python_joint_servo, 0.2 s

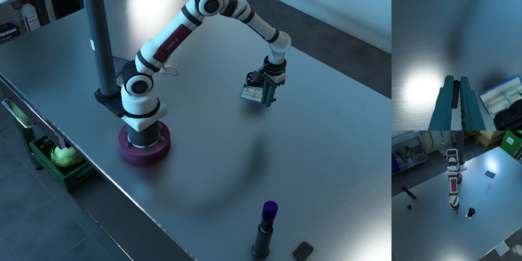R joints 30 37 96 -13 57 -36, 366 -204 101, -2 4 -100, 17 98 3, 9. Camera -563 -808 1102, 48 49 -73, 72 -70 1
arm.servo_j([0.523, 0.640, 1.682, -0.235, 1.001, -0.636])
arm.gripper.move(0.009)

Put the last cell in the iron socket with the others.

arm.servo_j([0.447, 0.647, 1.586, -0.244, 1.154, -0.348])
arm.gripper.move(0.007)
